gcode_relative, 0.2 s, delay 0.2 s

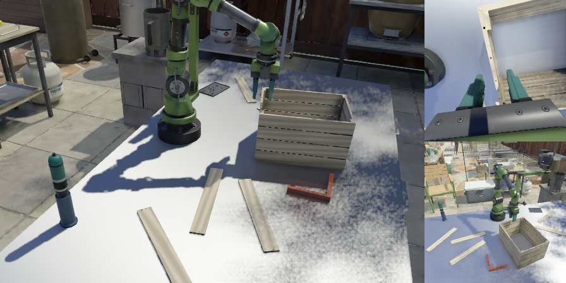R 303 51 199, 0 0 -100, 98 18 0, 44. Camera 542 -1176 745, -28 81 -51, 94 34 3

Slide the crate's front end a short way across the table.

G91 G1 X-0.1 Y-1.0 Z-6.2
